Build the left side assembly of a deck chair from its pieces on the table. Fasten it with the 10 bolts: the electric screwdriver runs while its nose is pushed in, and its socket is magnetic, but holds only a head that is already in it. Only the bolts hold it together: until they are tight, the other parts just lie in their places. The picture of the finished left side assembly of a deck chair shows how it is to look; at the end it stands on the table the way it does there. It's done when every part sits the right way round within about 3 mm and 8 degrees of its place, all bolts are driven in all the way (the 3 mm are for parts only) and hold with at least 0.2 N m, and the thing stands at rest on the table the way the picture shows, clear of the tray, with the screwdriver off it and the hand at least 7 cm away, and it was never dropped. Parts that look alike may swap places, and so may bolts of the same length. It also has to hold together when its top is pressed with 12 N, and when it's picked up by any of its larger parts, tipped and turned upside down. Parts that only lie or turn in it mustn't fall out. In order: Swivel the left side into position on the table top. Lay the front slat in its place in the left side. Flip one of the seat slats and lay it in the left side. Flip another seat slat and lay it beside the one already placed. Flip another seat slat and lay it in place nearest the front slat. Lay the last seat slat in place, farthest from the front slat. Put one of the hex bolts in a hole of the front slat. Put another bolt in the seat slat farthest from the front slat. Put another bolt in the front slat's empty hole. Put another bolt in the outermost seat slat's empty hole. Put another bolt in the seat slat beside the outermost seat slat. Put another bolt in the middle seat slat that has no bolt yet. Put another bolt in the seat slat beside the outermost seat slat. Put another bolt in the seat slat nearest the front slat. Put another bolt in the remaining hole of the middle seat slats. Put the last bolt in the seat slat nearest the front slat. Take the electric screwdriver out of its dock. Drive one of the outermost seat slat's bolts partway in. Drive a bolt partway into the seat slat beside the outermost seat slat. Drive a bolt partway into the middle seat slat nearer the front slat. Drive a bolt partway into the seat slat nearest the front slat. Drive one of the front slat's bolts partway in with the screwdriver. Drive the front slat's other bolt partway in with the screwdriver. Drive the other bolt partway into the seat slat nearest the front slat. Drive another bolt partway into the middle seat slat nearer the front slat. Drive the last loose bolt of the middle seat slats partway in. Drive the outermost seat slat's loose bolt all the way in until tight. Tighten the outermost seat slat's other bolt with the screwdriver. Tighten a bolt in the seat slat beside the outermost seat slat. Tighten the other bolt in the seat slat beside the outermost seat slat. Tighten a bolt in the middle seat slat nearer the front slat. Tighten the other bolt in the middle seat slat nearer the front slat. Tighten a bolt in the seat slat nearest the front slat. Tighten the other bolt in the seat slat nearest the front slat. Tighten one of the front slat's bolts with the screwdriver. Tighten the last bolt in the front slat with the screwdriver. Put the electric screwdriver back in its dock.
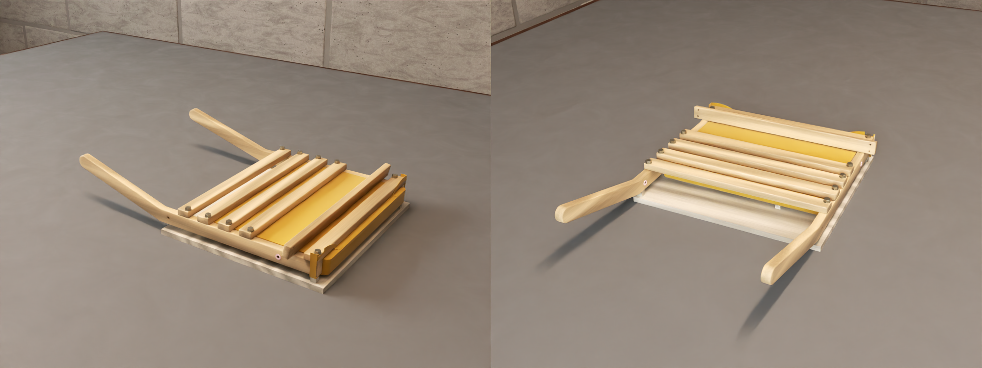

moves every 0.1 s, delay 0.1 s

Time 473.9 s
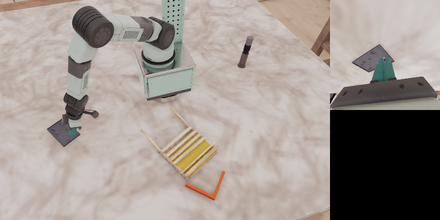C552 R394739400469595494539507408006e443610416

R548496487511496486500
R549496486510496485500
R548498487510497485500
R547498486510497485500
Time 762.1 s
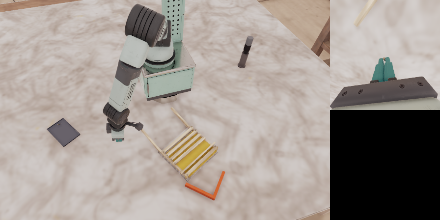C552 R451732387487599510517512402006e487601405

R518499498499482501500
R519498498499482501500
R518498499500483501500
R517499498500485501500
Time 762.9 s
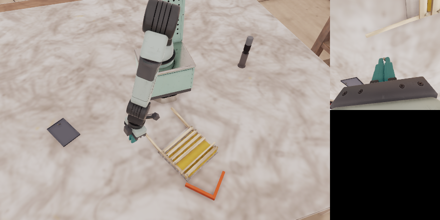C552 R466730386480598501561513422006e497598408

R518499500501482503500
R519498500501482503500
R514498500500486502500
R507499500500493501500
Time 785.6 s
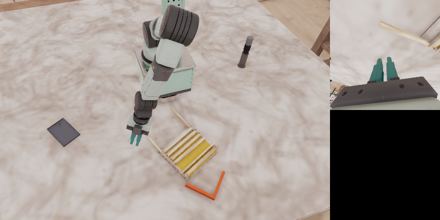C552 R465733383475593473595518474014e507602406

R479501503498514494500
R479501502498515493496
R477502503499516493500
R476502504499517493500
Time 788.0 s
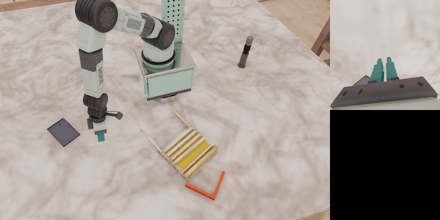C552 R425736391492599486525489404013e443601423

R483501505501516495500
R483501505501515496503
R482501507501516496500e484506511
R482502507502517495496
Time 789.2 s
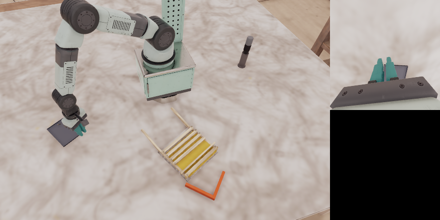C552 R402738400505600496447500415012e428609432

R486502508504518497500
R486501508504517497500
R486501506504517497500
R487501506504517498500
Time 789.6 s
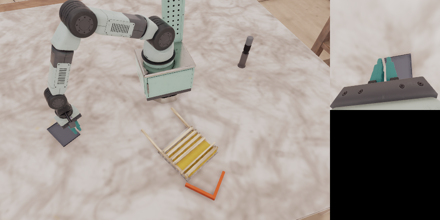C552 R395738403509600500427507432012e426613431

R488501506504516498500e495507500
R488501507504515498500
R488501507504516498500
R488501506504517498500
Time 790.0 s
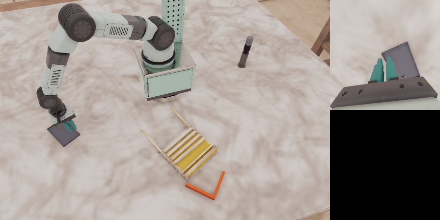C552 R390738406513599503414513451012e425616431

R488501507505518498500
R489501507505517498503
R489501507505517499500
R490501507506517499500
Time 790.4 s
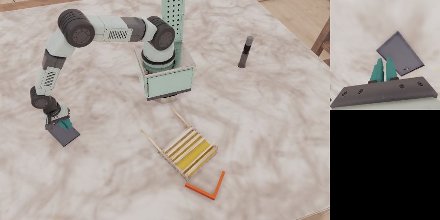C552 R385739409517598506405518476012e423620429

R490500506506517499497
R491500506506517499500
R491501507506517499500
R491501507506517499500
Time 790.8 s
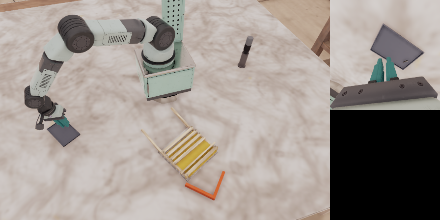C552 R381739412521597510402521504011e422624427

R491500506506517499500
R492500506507517499500
R492501507507517500500
R492501506507517500503
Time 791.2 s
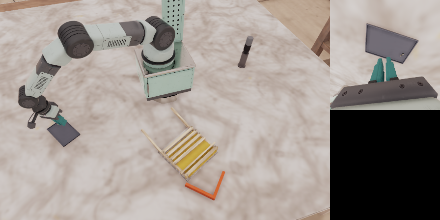C552 R377739415526596514407521531011e421630426

R493501506507517500500
R493501506507517500500
R493500506508517500496
R493501506508516500500
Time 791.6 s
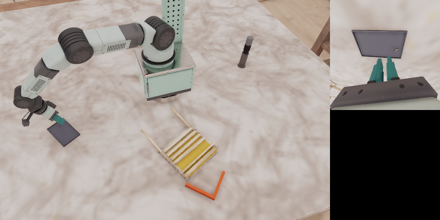C552 R373739418530594517421515559014e419637426

R492501505508516501500
R492501506508516501507
R492501506508516501500
R494507505507514500500
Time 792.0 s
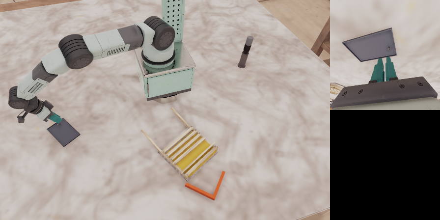C552 R370740420533592520436507576010e417643426

R496517503505509500500
R498518501
R499509501501501500500
hold
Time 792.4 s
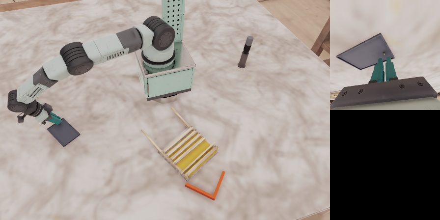C552 R368745421536591522447500585010e415652428

hold
hold
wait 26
R500502500
R500506499
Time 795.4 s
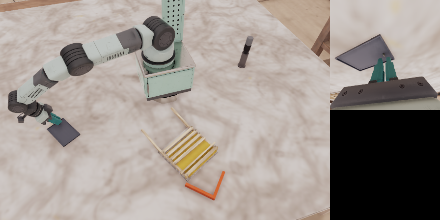C552 R368745421536590522448500585010e415652428

R500508499
R499507499
R499505500
R500505500
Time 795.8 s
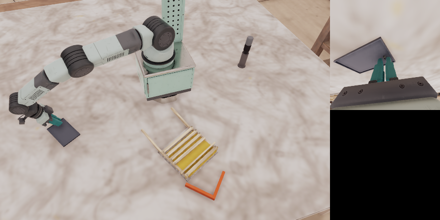C552 R368748421536590522448500585010e415656428

hold
R500501500
hold
hold
hold
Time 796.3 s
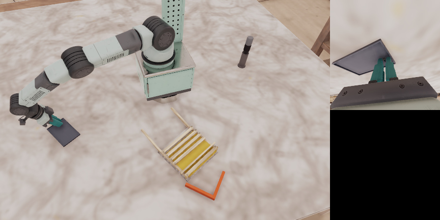C552 R368749421536590522448500585010e415656428

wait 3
R500500500500500500497
hold
R500500500500500500497
hold
hold
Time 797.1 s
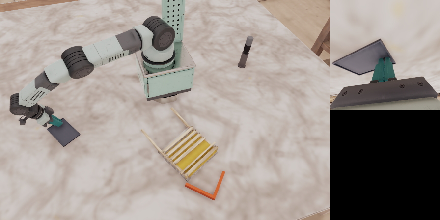C552 R368749421536590522448500585006e415656428

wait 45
R500490499499499500500
R501478499
R504477497497494500500
R508483495494488500500e506469497
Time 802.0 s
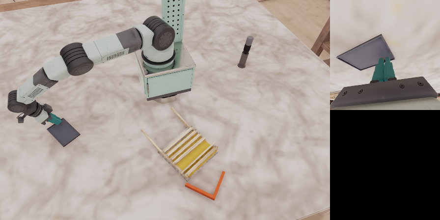C552 R368744421536591522446501584006e415652427

R510490494492484499500
R510494494492484499500
R510496493492483500500
R509497493492483500500
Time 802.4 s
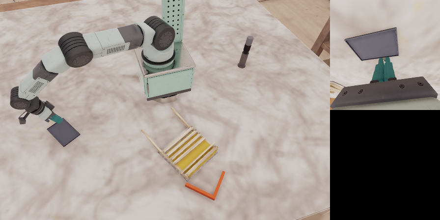C552 R373739418531593518426512566006e419638426

R509497493492483500500
R509497493492484500500
R509497493493484500500
R509497494493483500500
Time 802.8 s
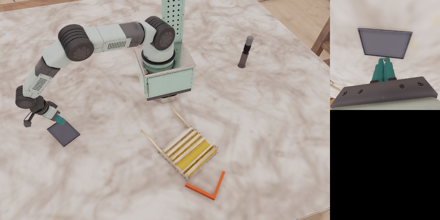C552 R377738415527595515411518542006e421630426

R510497493493483500500
R510497493493483501500
R511496492493483501500
R511496493494483501500
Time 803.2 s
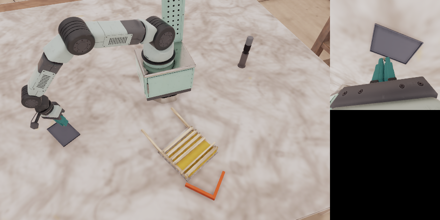C552 R382737411522597511403521516006e424623426

R512497493494483501500
R513497493494483501500
R513497493494483502500
R513498492494483502500
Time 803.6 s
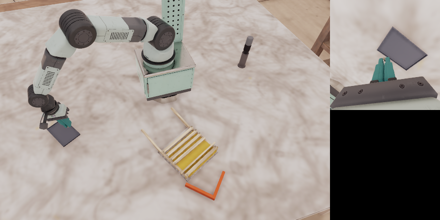C552 R386735409519598508402519491006e425619427

R513498493494482502500
R514498494495483502500
R515497493495483502500
R515496492495482502500
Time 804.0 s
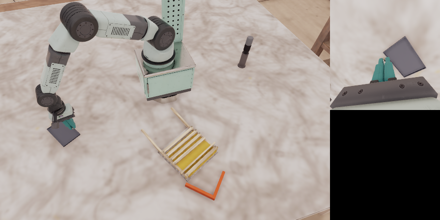C552 R393735406514599503408514464006e428613429

R514497494496483502500
R514498494496484502500e503490505
R515499494496485502500
R515498495496484503500
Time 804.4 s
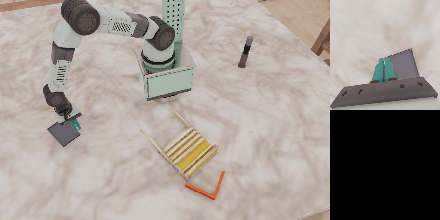C552 R399734403510600500420508441006e430608430

R516498494497482504500
R517498494497482503500
R517498494496482503500
R517498494496483504500
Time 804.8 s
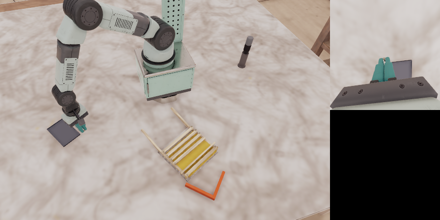C552 R406733400505600496439500421006e433604431

R517498494497483504500
R518498493498482504500
R517498493498482504500
R518497494497482504500
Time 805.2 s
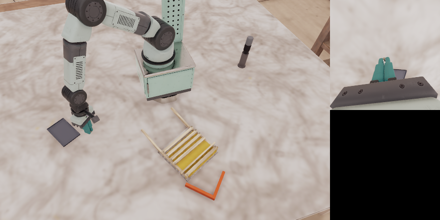C552 R414732397500600493463494407006e436601431

R520498494498482505500
R520499494498483505500
R520499494498483505500
R521499494498482505500
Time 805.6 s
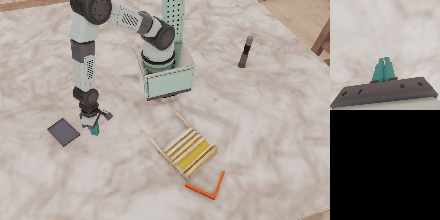C552 R422731395496599489489488401006e441598429

R520500494499483505500
R518499495499485505500
R518499495499485505500
R519499495500483505500
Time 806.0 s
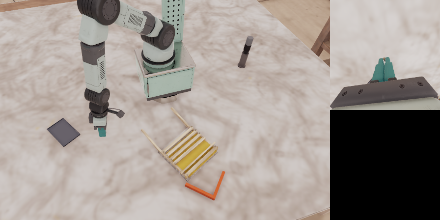C552 R431731392491598485515486402006e449596424

R520499495500482506500
R521499495500482506500
R521499495500483506500
R522500495500483507500
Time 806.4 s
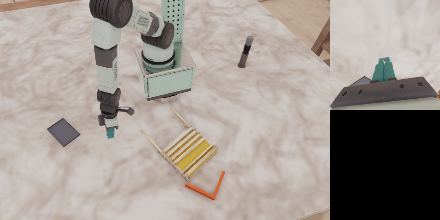C552 R440730390487597482543489410006e460595419

R522500496500483507500
R522500496500484506500
R515500497500489504500e528502491
R505500499
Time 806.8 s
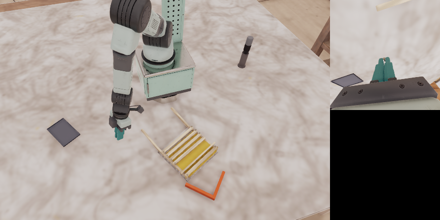C552 R450730388483596478565494424006e477595412

hold
hold
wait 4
R504499500500498501500
R513498498501491504500
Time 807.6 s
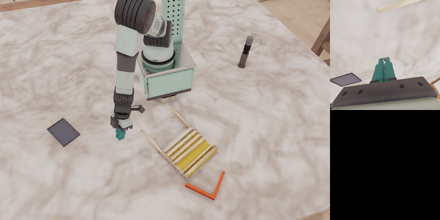C552 R450730388482596478565494425006e479595411

R520498497501485507500
R523498497501483508500
R523499497501483508500
R524500497502483508500
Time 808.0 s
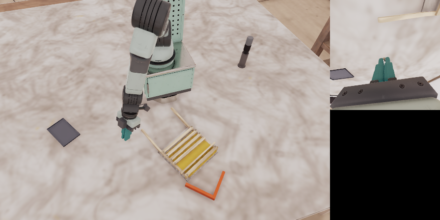C552 R458729387479595475578501438006e492596410

R523500497502484507500
R522500498502485507500
R521500499502486507500
R522499499502485508500
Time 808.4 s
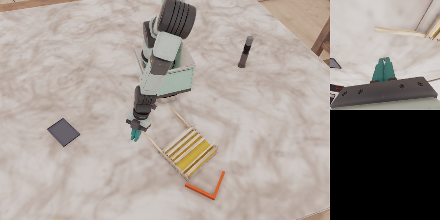C552 R469729386474592472592514462006e515599410

R523499499502484508500
R523500499502484508500
R523501499503484509500
R523501499503485509500
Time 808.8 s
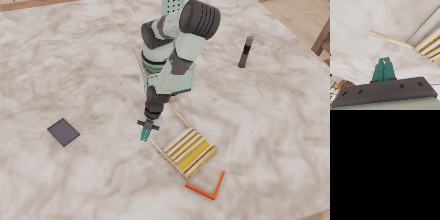C552 R478729386471590468595525483006e528602414

R523501500503485509500
R522500501503485509500
R523500501504484510500
R523500501504484510500
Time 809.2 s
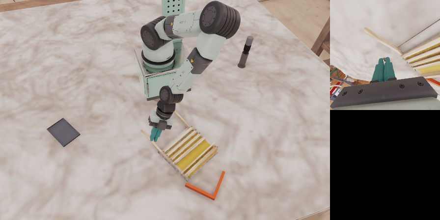C552 R488729386466587465592538507006e545607422

R523500501504484510500
R522500501504485510500
R522500502504485510500
R522501503505485510500
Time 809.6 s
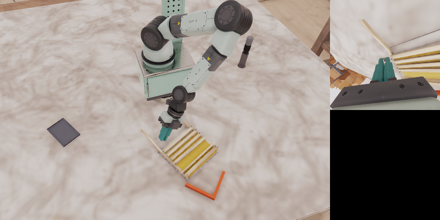C552 R499729386462584461579552533006e562614437

R520501502505486510500
R519501502504487509500
R519500503504487509500
R520500504505487510500
